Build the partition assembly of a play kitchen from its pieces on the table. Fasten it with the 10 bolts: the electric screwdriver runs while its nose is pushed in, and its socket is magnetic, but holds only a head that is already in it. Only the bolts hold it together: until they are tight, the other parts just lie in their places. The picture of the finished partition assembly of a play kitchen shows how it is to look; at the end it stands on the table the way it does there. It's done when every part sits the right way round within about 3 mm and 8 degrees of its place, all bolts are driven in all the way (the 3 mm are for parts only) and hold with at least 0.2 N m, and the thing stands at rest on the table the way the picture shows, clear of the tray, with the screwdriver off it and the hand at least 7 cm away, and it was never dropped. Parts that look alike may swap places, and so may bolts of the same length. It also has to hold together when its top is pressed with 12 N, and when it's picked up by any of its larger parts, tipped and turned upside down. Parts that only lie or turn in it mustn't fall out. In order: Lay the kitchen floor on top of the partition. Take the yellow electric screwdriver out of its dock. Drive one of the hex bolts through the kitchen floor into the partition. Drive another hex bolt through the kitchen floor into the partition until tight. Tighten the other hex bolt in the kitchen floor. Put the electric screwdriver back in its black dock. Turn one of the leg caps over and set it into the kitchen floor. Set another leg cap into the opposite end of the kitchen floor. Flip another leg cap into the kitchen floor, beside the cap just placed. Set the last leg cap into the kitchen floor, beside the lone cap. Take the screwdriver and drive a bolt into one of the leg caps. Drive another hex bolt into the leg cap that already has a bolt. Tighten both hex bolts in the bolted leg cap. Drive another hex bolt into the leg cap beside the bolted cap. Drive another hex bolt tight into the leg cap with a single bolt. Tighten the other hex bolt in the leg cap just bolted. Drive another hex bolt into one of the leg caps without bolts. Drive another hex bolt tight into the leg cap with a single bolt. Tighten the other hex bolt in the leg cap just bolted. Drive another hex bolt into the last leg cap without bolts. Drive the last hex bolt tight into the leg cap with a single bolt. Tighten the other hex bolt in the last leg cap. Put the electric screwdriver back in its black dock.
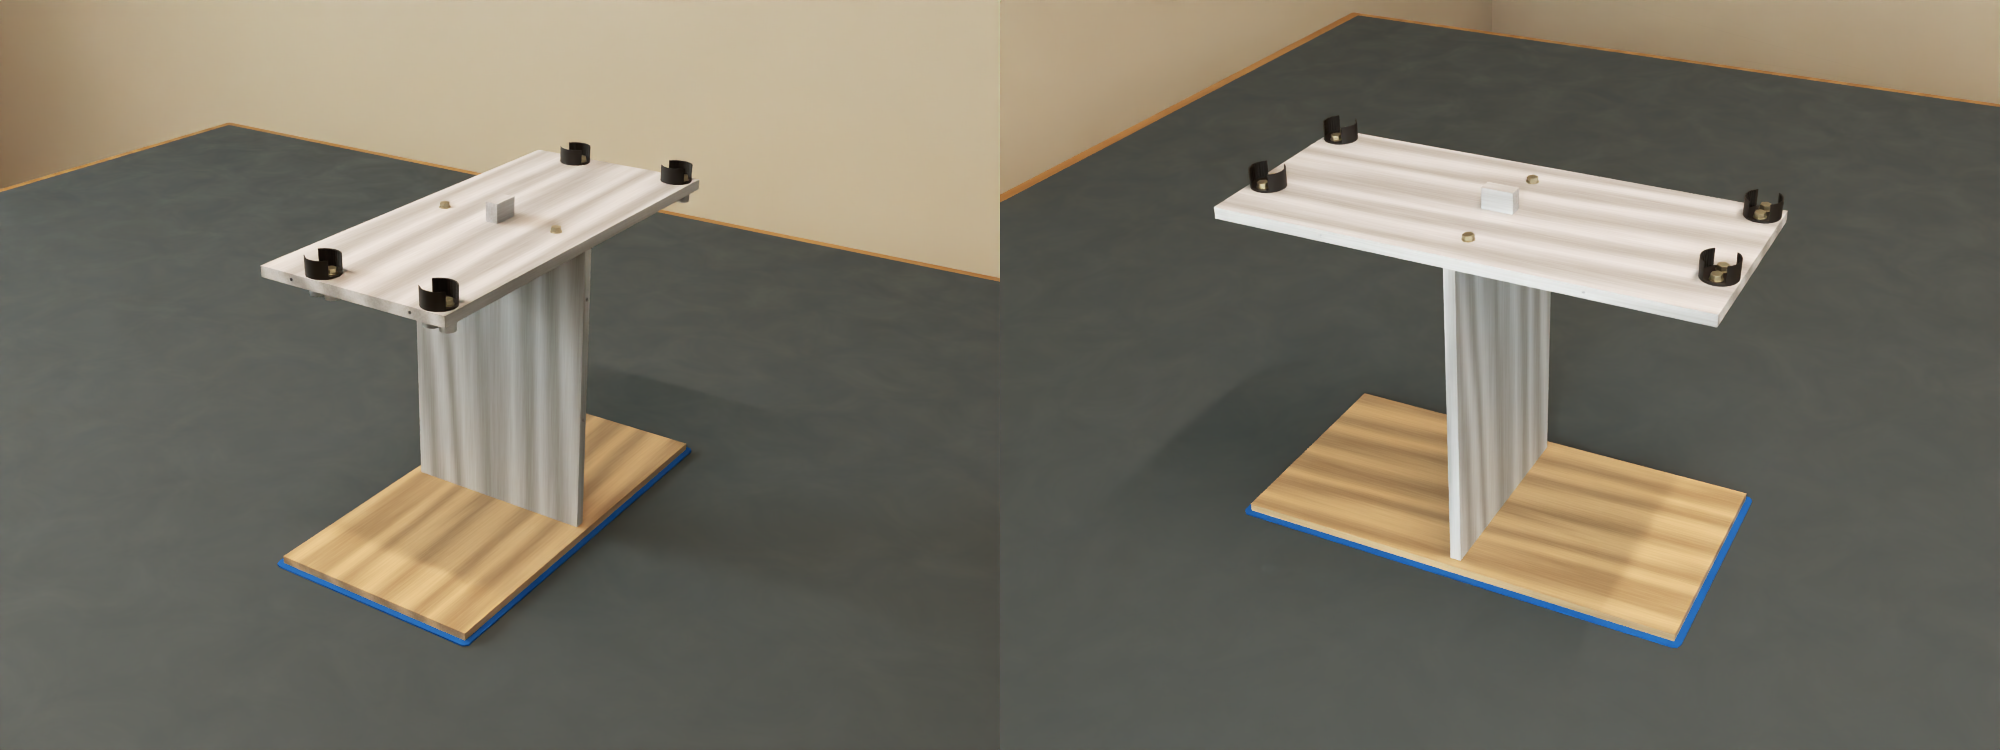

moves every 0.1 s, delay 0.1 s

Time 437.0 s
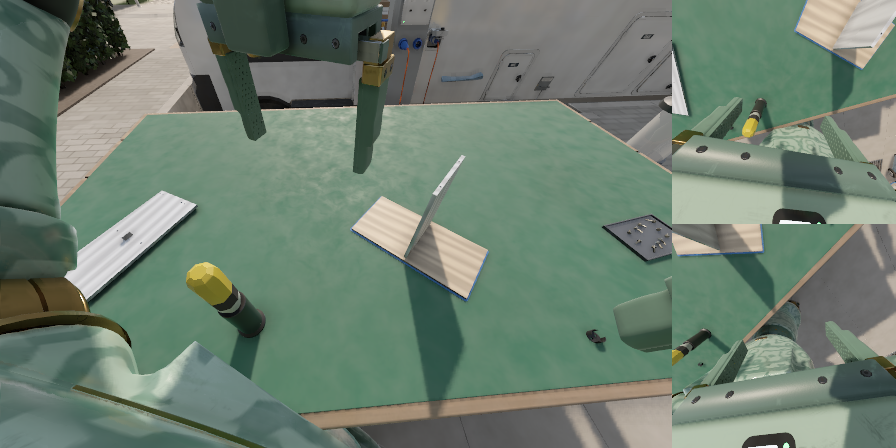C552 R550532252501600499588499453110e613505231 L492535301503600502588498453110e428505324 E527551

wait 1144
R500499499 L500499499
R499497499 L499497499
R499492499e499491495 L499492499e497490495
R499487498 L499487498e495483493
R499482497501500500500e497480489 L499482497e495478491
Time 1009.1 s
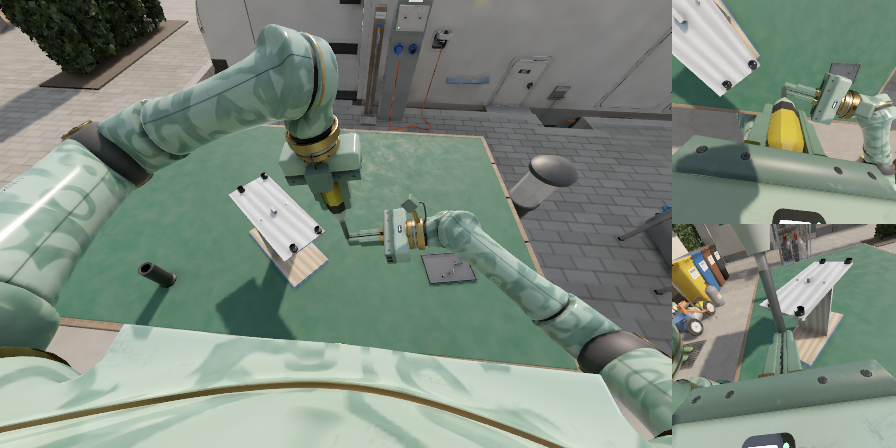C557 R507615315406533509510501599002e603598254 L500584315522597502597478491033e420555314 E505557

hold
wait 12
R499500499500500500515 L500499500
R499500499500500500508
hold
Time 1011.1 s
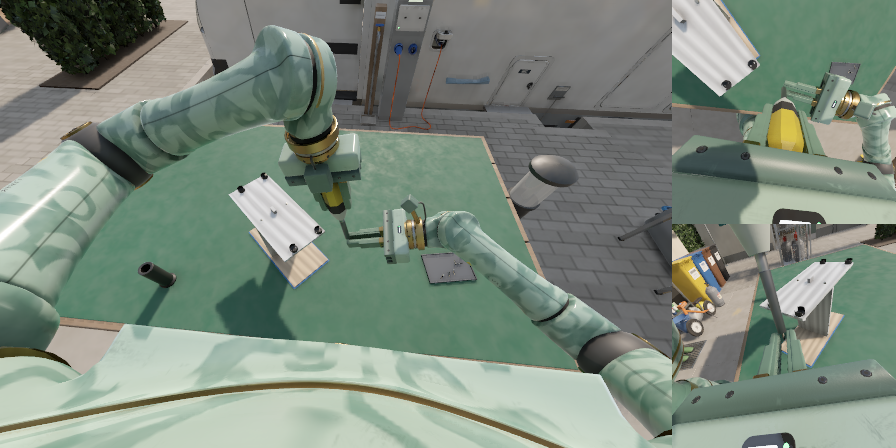C557 R507616315406533509510501599009e603598254 L500585315523597502597477491033e420556314 E505557

hold
R501499500
hold
R502500500 L499496500
R505499499 L497492501
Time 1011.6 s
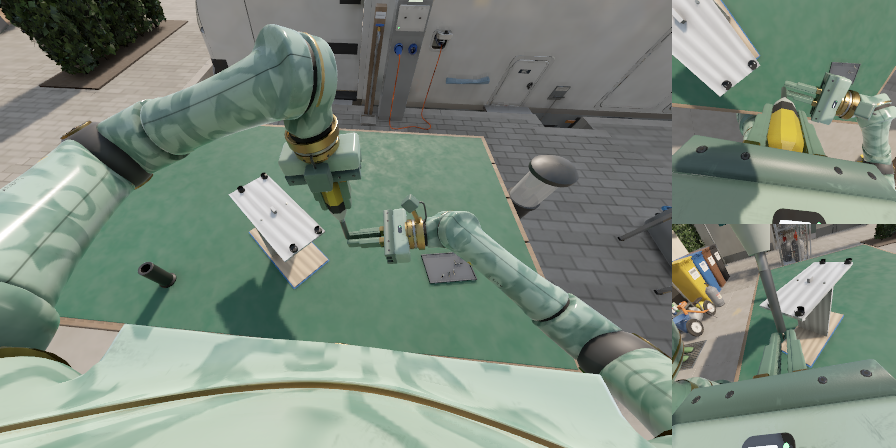C557 R507615315406533509510501599009e603598254 L500584315523597502597478491033e420555314 E505557

R510498498 L494489505
R518498499501499497500 L488489511500500501500
R527501500501499494500 L481490518500500502500
R534507503501499490500 L473494527500500503500e484496495
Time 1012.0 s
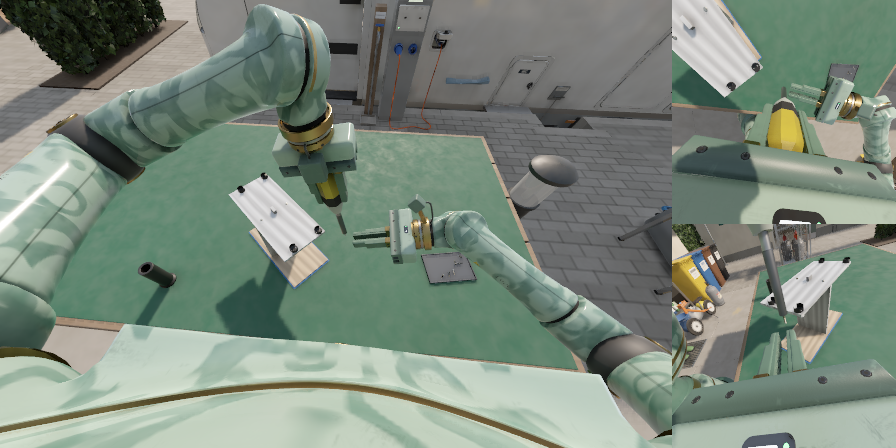C557 R513615315407536509510500600009e608595252 L496581318522598502597478491033e416551314 E505557

R540515504502499486500 L468498533500500504500
R544521504502498482500 L466501537501500504500
R546526504502497480500 L466501540501500504500
R547527505502497479500 L465502540501500504500e490501496
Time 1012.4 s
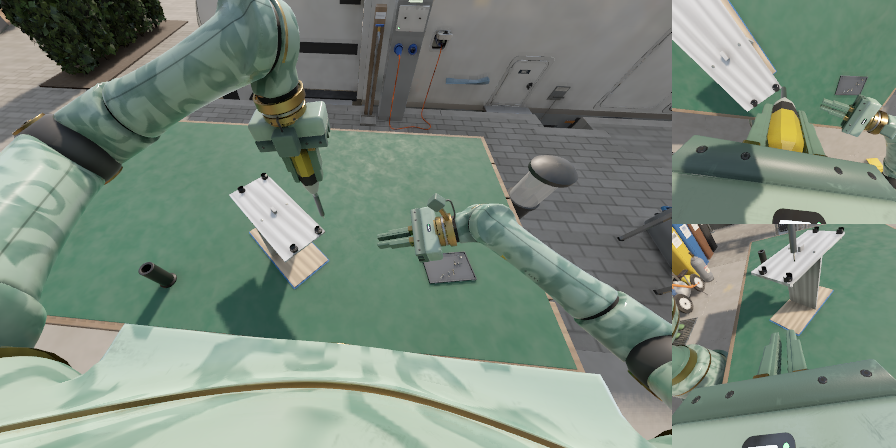C557 R530622317417555509507496600009e616587252 L483581333517599502598483490033e410551311 E505557

R546527506502497480500 L465502539501500504500
R546527505501497479500 L465502538501500504500
R547526503501496479500 L465500539501500505500
R548526504501496479500 L465499539501500505500
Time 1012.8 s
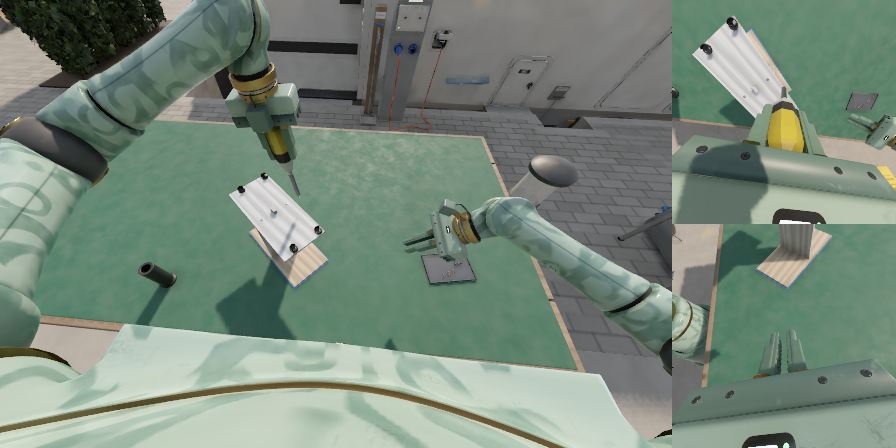C557 R549634319436577507501492600009e620582253 L468582349511599502599489490033e407551310 E505557

R549526505501496479500 L464500539501500504500e505501502
R549524505501496479500 L463500537501500504500
R548523504500496479500 L465502534501500504500
R547522503500496479500 L471502529502500504500
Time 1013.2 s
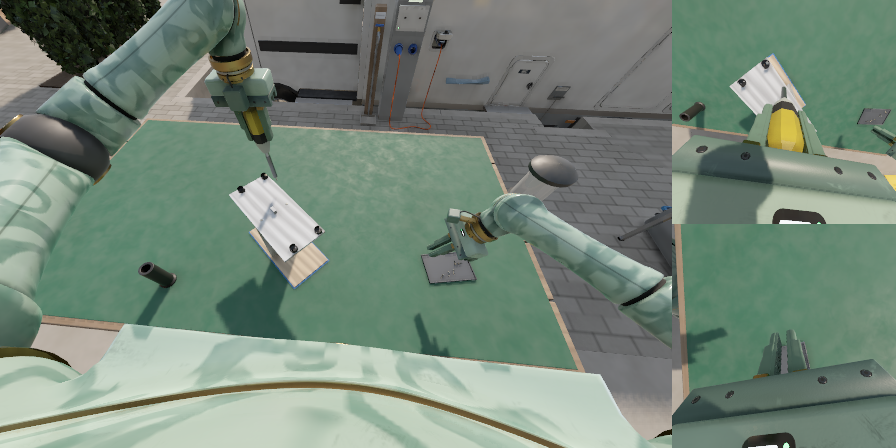C557 R567643321457590505494492599009e621580254 L455583363506600502599494490033e409551311 E505557

R546522503500496480500 L479504522
R545522504499496480500 L488504513501500502500
R540521504499496482500 L495503505
R532519503500497486500 L499500501
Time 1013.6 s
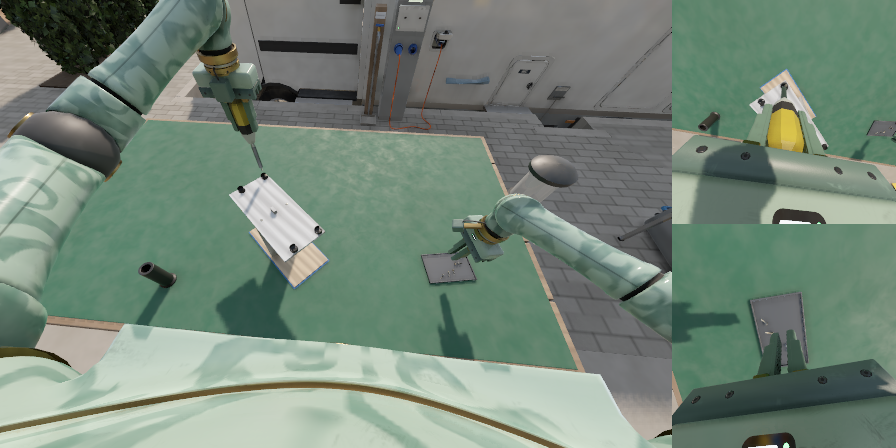C557 R586653323485599502486496599009e620579257 L445585373502600503599498490033e412551312 E505557

R522515502500498490500
R512511500500499494500
R504507500
hold
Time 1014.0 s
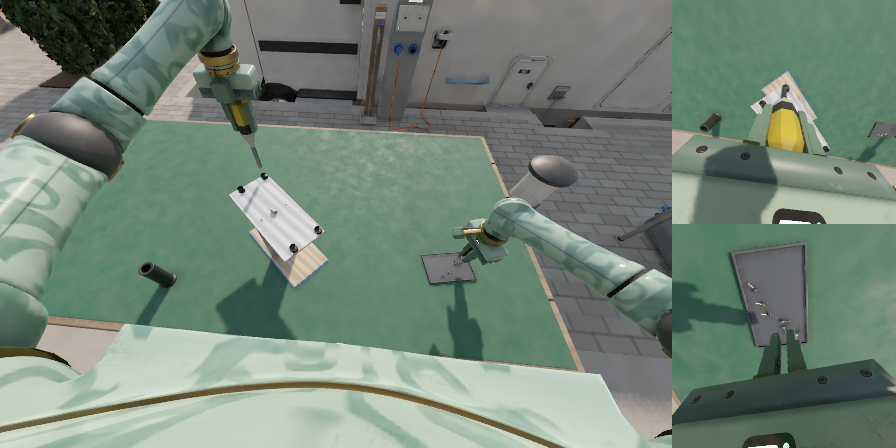C557 R596659324500600501482499598009e618581259 L445585373502600503599499490033e412551312 E505557

hold
hold
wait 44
R500501500 L500499499
R502503500500502500500 L501501497
